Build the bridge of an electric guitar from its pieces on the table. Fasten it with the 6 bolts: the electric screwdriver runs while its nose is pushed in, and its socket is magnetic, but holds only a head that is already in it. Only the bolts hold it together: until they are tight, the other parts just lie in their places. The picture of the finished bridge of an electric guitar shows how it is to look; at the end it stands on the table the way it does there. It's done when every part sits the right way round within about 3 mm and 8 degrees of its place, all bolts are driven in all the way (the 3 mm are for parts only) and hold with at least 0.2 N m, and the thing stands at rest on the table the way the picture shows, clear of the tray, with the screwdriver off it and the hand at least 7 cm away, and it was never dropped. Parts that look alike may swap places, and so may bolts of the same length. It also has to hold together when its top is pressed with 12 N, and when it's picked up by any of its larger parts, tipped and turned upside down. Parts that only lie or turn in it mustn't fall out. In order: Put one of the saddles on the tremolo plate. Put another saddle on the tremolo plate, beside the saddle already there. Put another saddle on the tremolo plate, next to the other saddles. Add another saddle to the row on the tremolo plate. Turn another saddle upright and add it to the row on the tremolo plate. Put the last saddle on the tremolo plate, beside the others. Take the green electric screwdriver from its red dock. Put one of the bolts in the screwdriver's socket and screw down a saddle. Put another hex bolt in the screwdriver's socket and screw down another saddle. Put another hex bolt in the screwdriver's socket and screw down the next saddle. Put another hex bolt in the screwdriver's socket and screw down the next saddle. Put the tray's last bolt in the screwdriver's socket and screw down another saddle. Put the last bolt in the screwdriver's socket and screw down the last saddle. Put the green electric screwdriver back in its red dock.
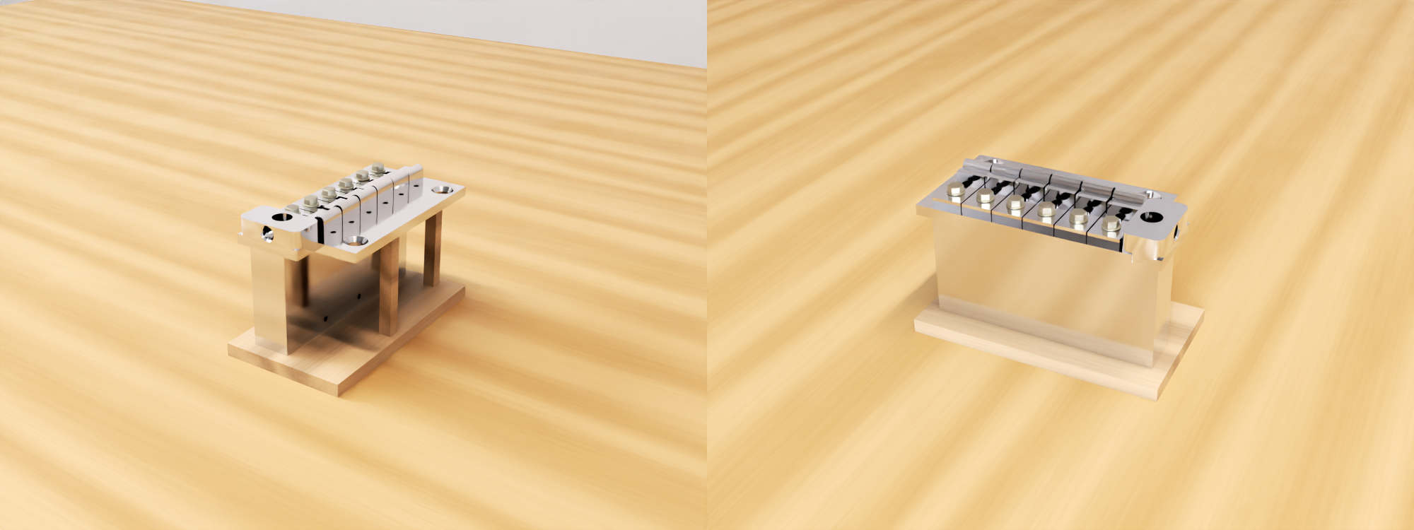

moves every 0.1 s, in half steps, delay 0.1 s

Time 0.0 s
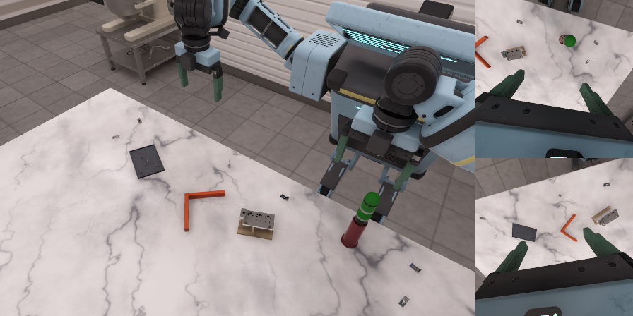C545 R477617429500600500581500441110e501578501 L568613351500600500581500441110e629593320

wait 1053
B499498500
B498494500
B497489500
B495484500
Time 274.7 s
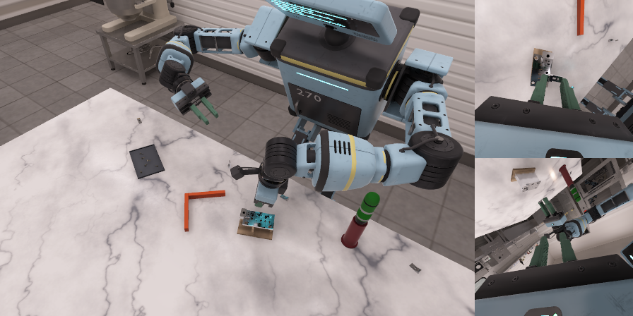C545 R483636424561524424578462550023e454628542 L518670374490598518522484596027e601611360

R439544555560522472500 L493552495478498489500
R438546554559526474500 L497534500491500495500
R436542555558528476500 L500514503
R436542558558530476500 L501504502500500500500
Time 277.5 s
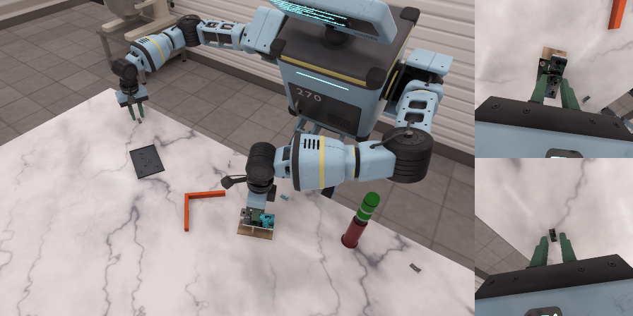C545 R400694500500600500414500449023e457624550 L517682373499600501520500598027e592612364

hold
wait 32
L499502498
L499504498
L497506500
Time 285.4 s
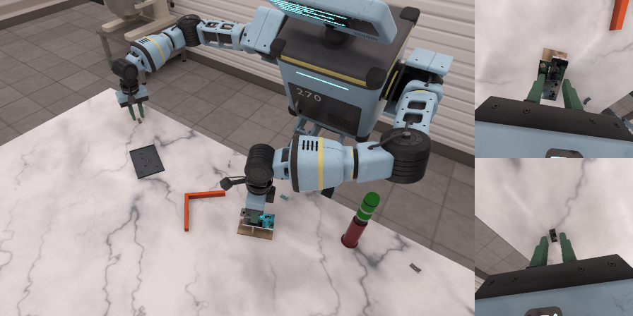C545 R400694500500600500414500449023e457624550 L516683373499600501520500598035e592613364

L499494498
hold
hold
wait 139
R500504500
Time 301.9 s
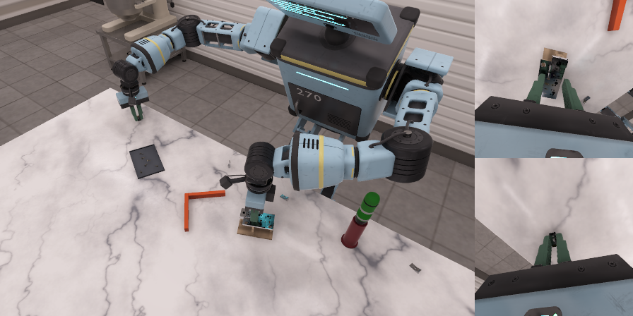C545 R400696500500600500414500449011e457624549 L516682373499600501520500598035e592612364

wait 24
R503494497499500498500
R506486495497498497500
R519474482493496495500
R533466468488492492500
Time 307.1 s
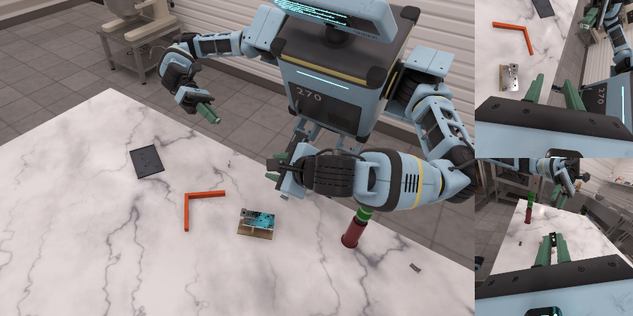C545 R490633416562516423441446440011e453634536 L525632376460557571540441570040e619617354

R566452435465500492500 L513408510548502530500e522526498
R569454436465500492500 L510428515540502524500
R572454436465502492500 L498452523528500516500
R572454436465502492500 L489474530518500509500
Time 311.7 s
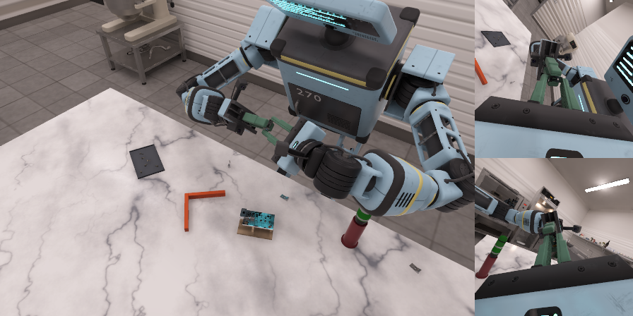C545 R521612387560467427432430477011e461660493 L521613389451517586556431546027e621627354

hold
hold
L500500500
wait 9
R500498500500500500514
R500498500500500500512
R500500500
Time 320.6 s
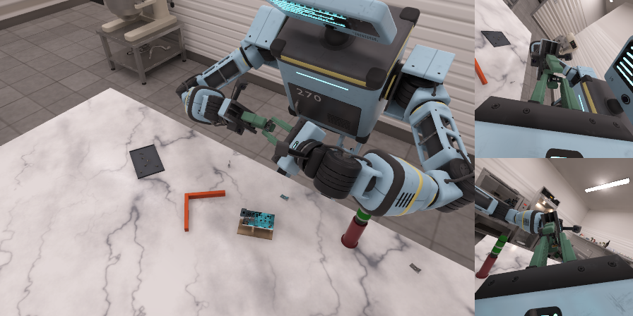C545 R521612387560467427432430476023e460660493 L521614389451517585556431546027e621627354

R495504507 L504498492
R492506512 L505498488
R490508516498500507500 L507506484496500498500
R488516520496502517500 L505524481488500492500
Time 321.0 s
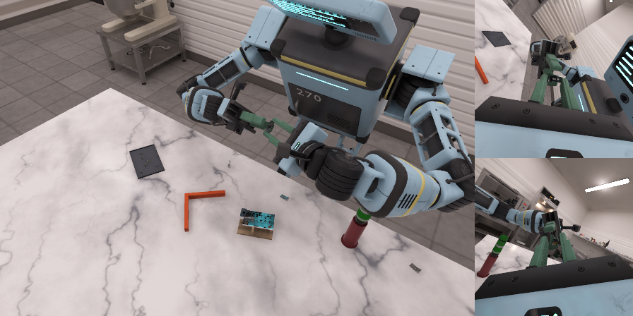C545 R520613389560467427432430477023e461661495 L522613387451517585556431546027e621627354

R486524524493502529500 L501546479476500483500
R487536529488502546500 L498568478463500476500
R487544531486502558500 L495586478453498471500
R488550533485500564500 L496598480451498468500
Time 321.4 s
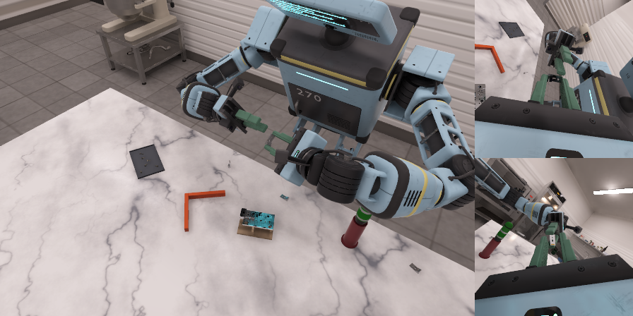C545 R517618394565477427449416482023e459661501 L523623383454537581548434557027e621623354

R487554531484496565500 L496604480449498467500e480460504
R486556530481492565500 L496604483446498466500
R484556528478488565500 L493602482445498468500
R484554528480484563500 L493602482445496468500
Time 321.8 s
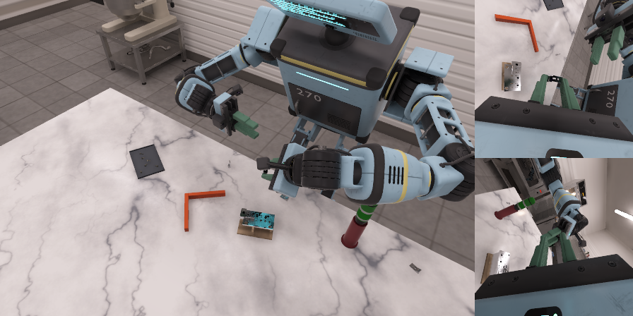C545 R515629401572501430495400494023e457657508 L522644378467573559533450580027e616615355

R484552528480480563500e490480513 L492600484446496469500
R482554528478478562500 L492596484447496471500
R480558532479474559500 L492590484450496471500
R481556534480470558500 L494582487460496476500
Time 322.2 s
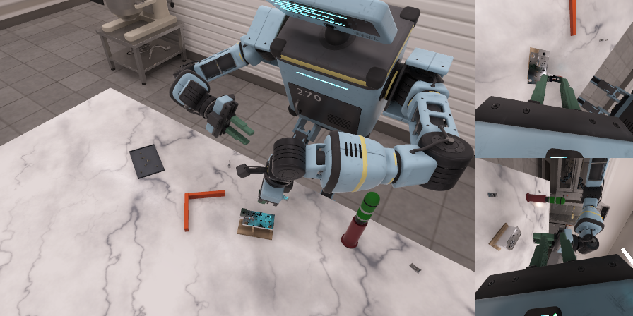C545 R511641407575525438541409513023e456654512 L520666375486596524522479595027e605610358

R481554534479468556500 L495568488470498483500
R483550532480464555500 L496548493482500491500
R484548534481460552500 L497528497
R484546534479458551500 L499512498499500498500
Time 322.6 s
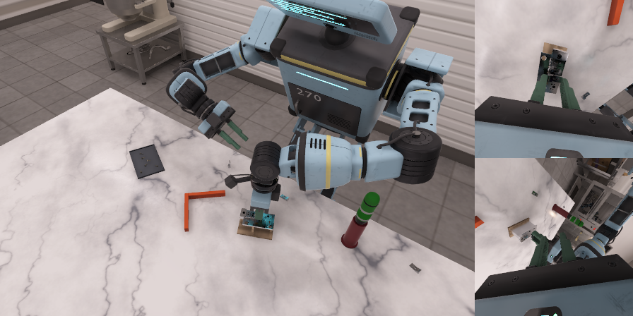C545 R507651414573545449565433535023e455653513 L519680372499600502519498598027e595612363

R484548531481456549500
R483548530484452547500 L500500500500500500500
R482548525486448543500 L500500500
R480548527486446540500e494490484
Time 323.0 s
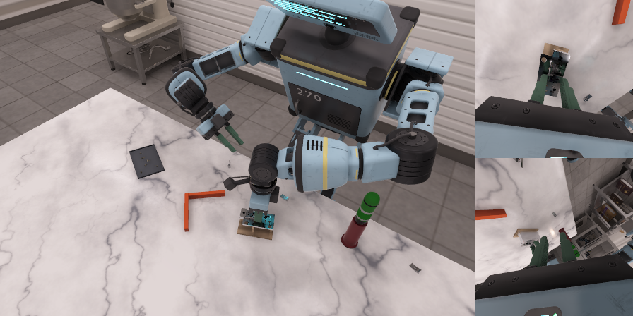C545 R504662421567565464568466565023e454651512 L519683372500600500519500598027e594612363

R482548528488444539500
R480544527489442537500
R483542524491440533500
R483544524493440529500
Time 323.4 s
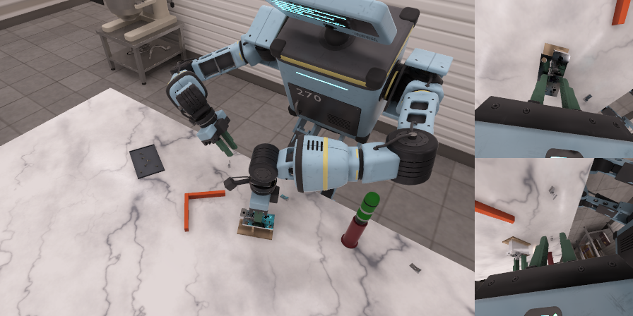C545 R499673427554583484537493593023e453650508 L519683372500600500519500598027e594613363

R485546526495440525500
R486546524498442523500
R491544520498450520500
R493536514500466513500
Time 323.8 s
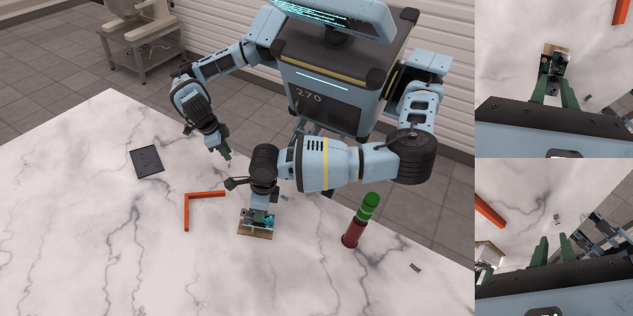C545 R496683433540592502494500600023e454651504 L519683372499600500519500598027e594613363

R495526509501480507500
R497516503500490503500
R500508500
hold
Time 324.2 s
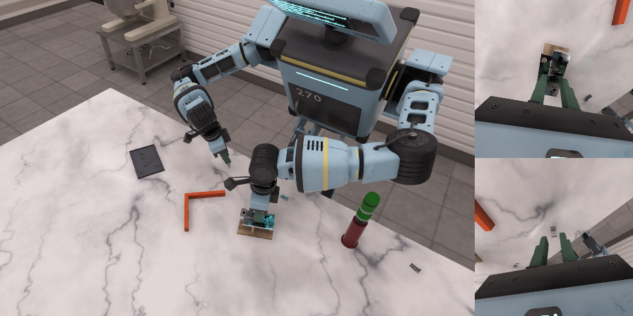C545 R495689435533594509475500597023e455652503 L519683372499600500519500598027e594613363

hold
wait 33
L503502500
L503504500
L502506499
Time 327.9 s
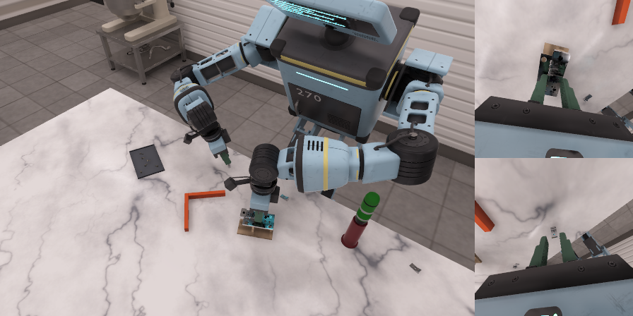C545 R495689435533594509475500597023e455653502 L519683372499600500519500598027e594613363

L502508499
L502508499e500496500
Re500496500 L502506499
R500500500 L498502501
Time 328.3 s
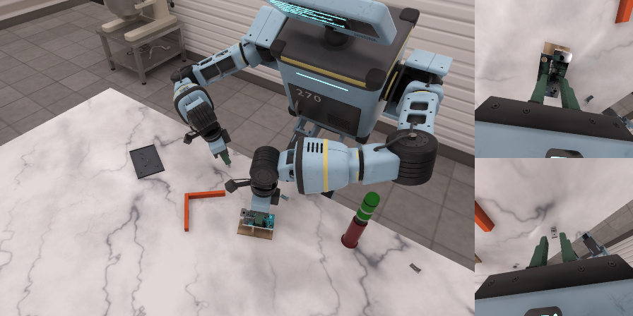C545 R495690435533594509475500597023e455653502 L519685372500600500519500598027e594613363

L497502500
hold
hold
R500500500
hold
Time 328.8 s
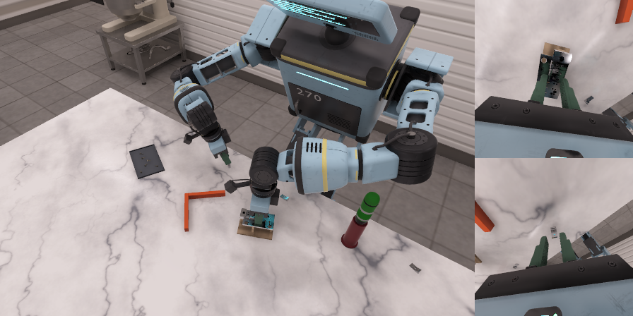C545 R495690435533594509475500597023e455652503 L519685372499600500519500598027e594612363

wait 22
L501500502
hold
L500500500
hold
hold
hold
hold
hold
hold
hold
hold
hold
L500500500500500500514
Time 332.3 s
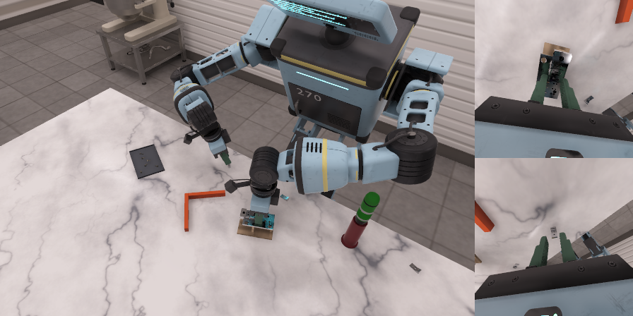C545 R495690435533594509475500597023e455652503 L519685372499600500519500598027e594612363

L500500500500500500508
hold
hold
L500498500
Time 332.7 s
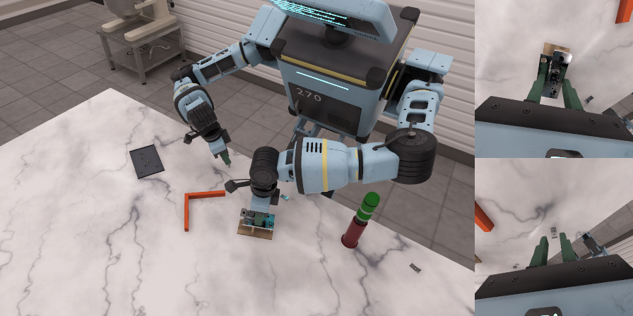C545 R495690435533594509475500597023e455652503 L519685372499600500519500598035e594612363

L500496500
L500492500
L500488500
L498486501
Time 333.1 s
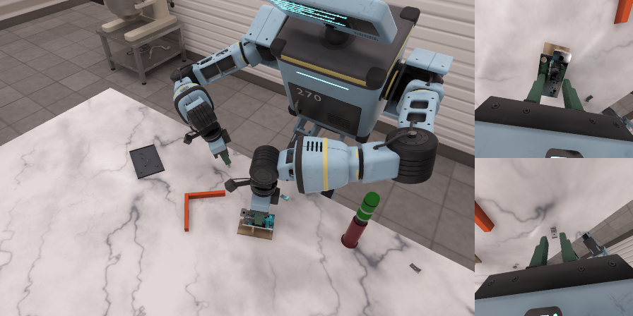C545 R495690435533594509475500597023e455652503 L519684372500600500519500598035e594612363

L498488501
L498492501
hold
hold
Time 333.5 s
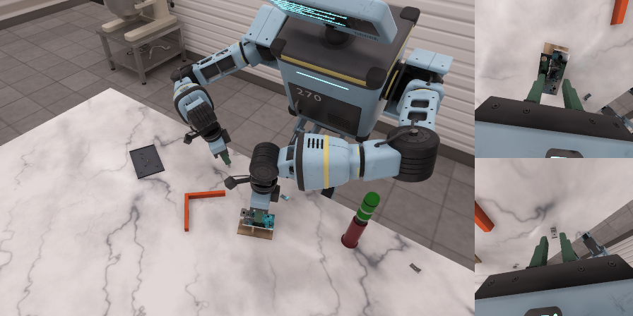C545 R495690435533594509475500597023e455652503 L519682372499600500519500598035e594611363

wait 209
L502496499
L503492500500500500505
L507488505500494500500
L514488514500484500497
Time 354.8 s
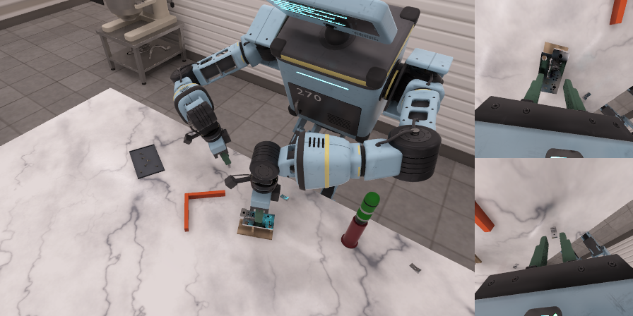C545 R495690435533594509475500597023e455652503 L519681372499600500519500598040e594610363

L526492528500470500500
L540500542500454500500
L549508556500440500500
L552514563500432500500
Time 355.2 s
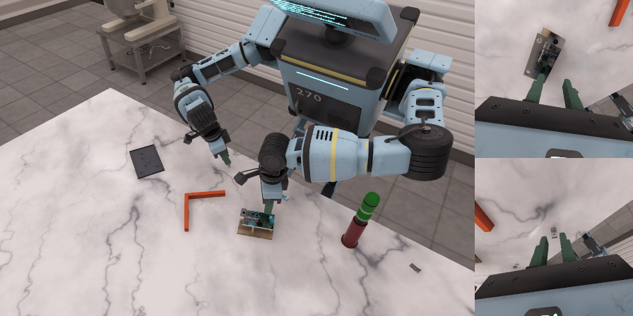C545 R495690435533594509475500597023e455652503 L526680380499600500492500600037e598608361

L553526568502430499500e516492494
L550538567502428499500
L546546563500434500500
L544550557500442500500
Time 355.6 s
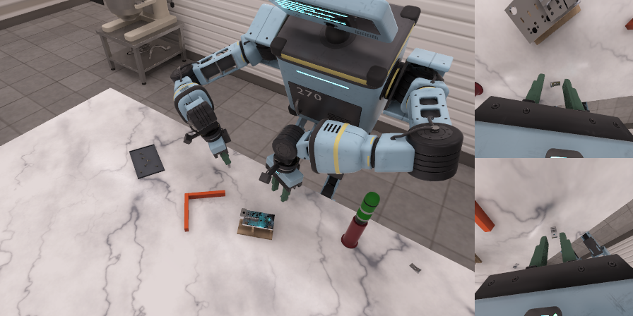C545 R495690435533594509475500597023e455652503 L537686394499600500443500582037e602606360

L534542542502458499500
L520532525502474499500
L509522511500488500500
L504510502500496500500
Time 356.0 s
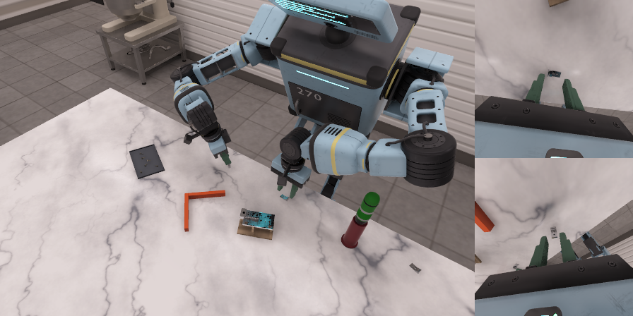C545 R495690435533594509475500597023e455652503 L543694402500600500423500564037e602611360

L503502500
hold
hold
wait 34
L500504500e498496501
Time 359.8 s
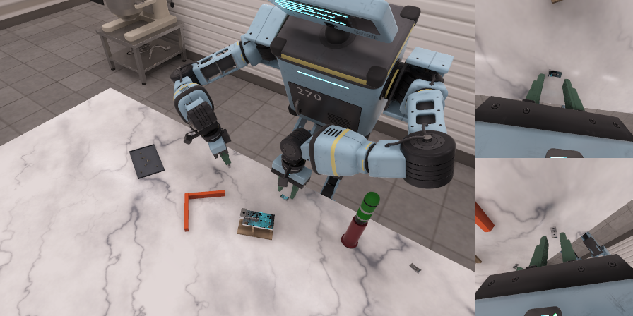C545 R495690435533594509475500597023e455652503 L544695402500600500423500563037e602611360

Re499504498 L499510498
L497512497
L497512497
L496506495e497496503
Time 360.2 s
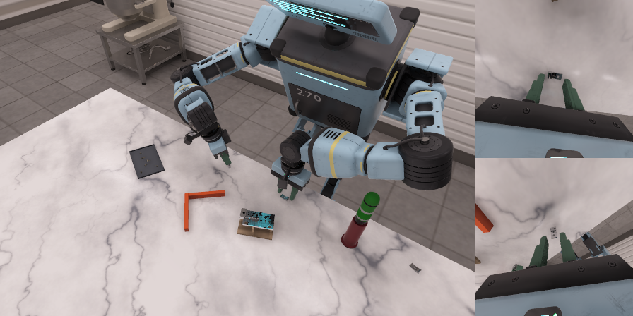C545 R495690435533594509475500597023e455652503 L544697402500600500423500563037e601613360

L500510497500502500500
L499508498
hold
L499502498
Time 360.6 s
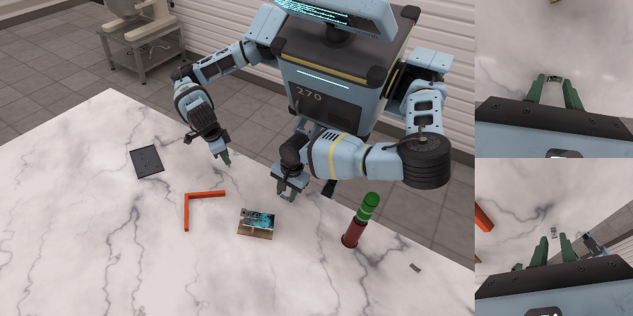C545 R495690435533594509475500597023e455651503 L543699401500600500423500564037e601613360

L499502498
hold
L499502498
L499504498
L500500500
hold
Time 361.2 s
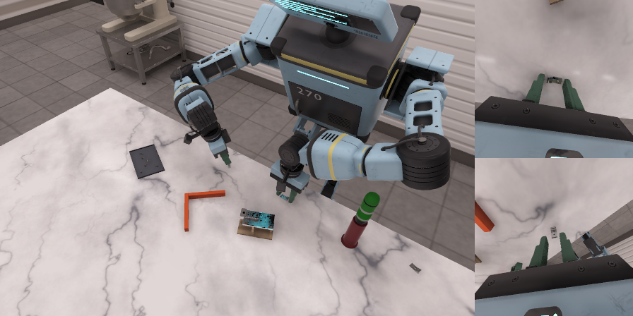C545 R495690435533594509475500597023e455651503 L543699401500600500423500564037e600613360

hold
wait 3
L500500500500500500463
hold
hold
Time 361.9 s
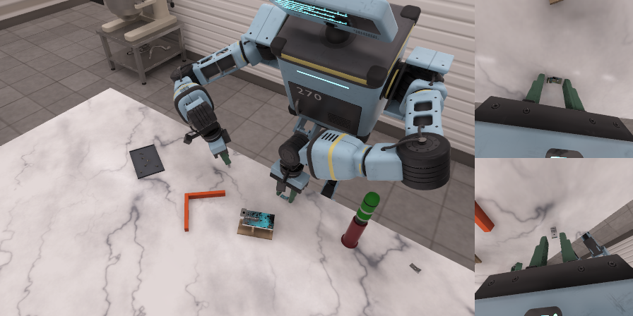C545 R495690435533594509475500597023e455651503 L543699401500600500423500564030e601613360

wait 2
L500498500
L500494500
L500490500
L500488500
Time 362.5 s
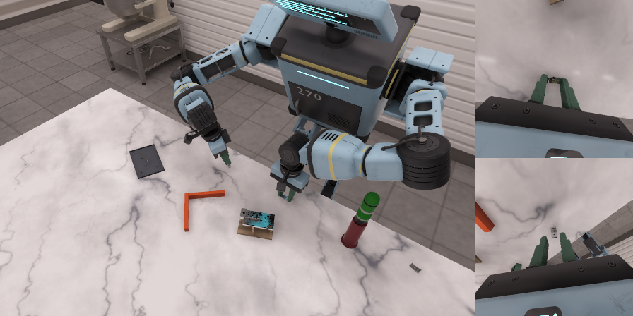C545 R495690435533594509475500597023e455651503 L543699401500600500423500564027e601613360

L500488500
L500490500
hold
hold
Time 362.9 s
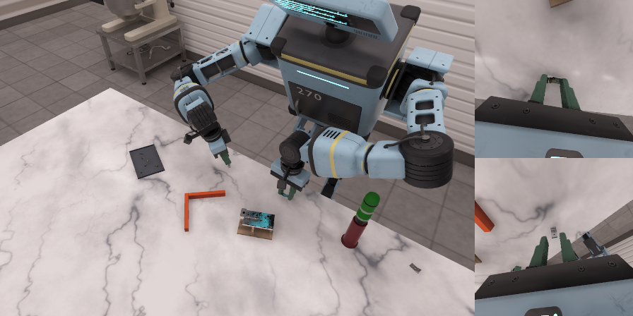C545 R495690435533594509475500597023e455651503 L543696401500600500423500564027e601611360

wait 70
L500498500
L496494498500502500500
L493486495500506500500
L488474482500518500500
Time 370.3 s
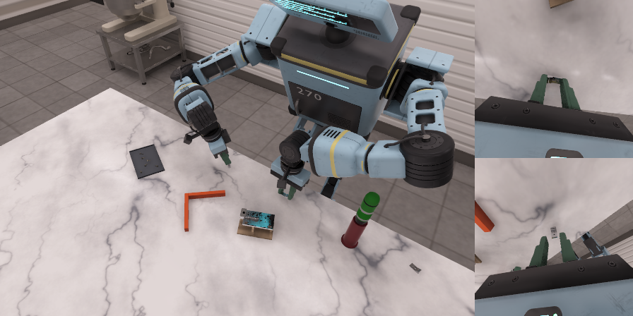C545 R495690435533594509475500597023e455651503 L543696401500600500423500564027e601611360

L480462467500532500500
L468454451500548500500
L459452441500560500500
L454456434500566500500
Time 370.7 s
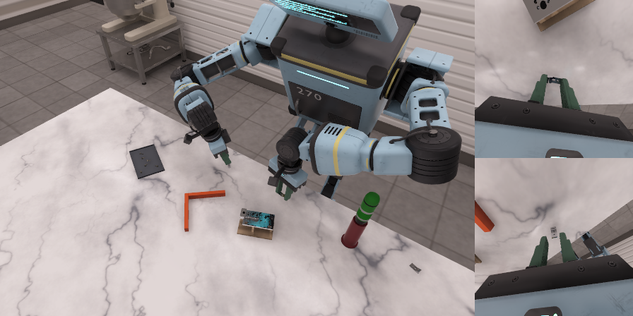C545 R495690435533594509475500597023e455651503 L538688394500600500440499580027e602608360

L452464436500570500500
L451474437500570500500
L452484439498566501500e476502509
Re500500500 L460498448498554501500
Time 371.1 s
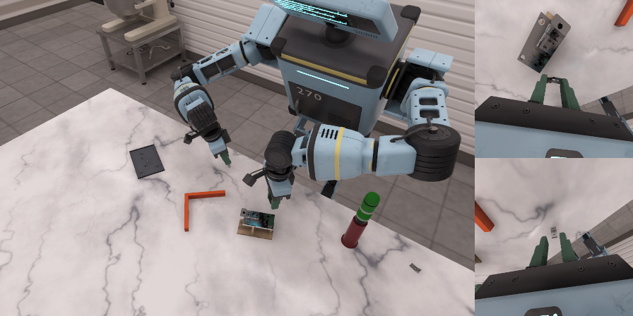C545 R495690435533594509475500597023e455651503 L529681382500600501481499598027e600607360

L469508463498540501500
L482510478498524501500
L496520493500510500500
L499508498
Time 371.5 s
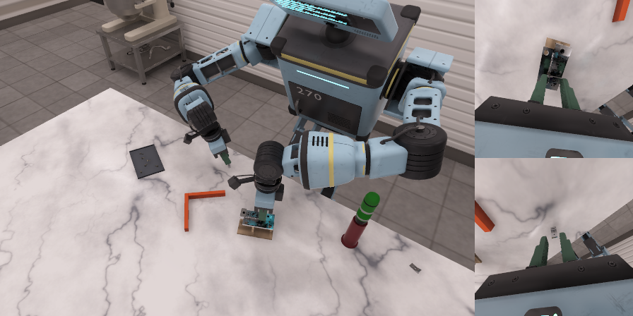C545 R495690435533594509475500597023e455651503 L521681372500600500518500598027e596608362

hold
L500500500500500500500
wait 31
L501502502
L501504502
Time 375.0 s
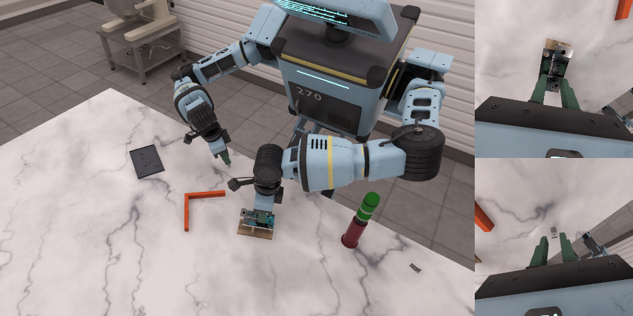C545 R495690435533594509475500597023e455651503 L521682371499600500519500598027e596609362

L502506499
L502508499
L502508499
hold
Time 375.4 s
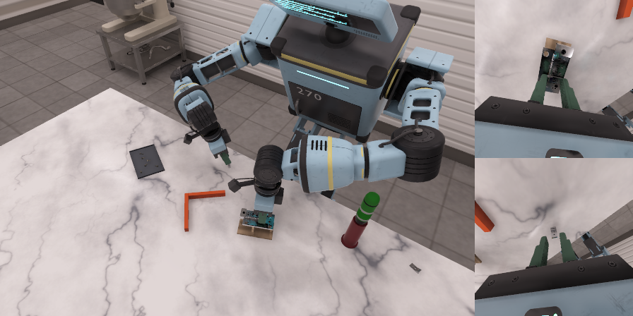C545 R495690435533594509475500597023e455651503 L521683371499600500519500598027e596610362

L497502500
L497504500
L498504501
hold
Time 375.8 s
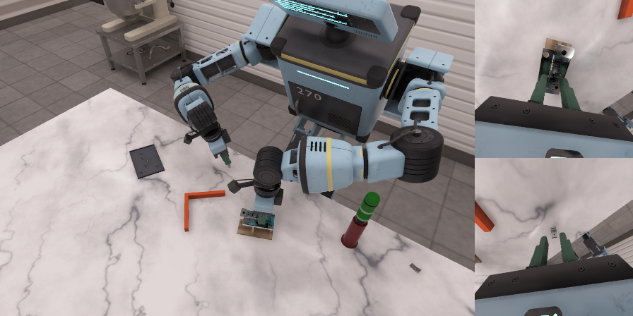C545 R495690435533594509475500597023e455651503 L521684371499600500519500598027e596610362

L500500500
hold
hold
hold
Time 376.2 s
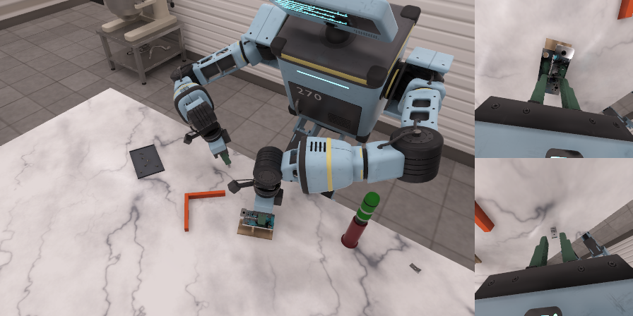C545 R495690435533594509475500597023e455651503 L521684371499600500519500598027e596610362

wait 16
L500502500
hold
L500504500
hold
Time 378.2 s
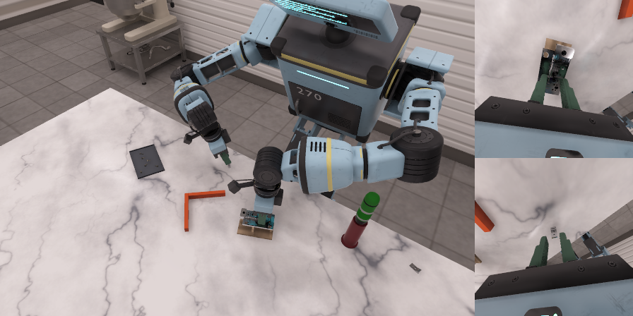C545 R495690435533594509475500597023e455651503 L521684371499600500519500598027e596610362

L500506500
hold
L500500500
hold
hold
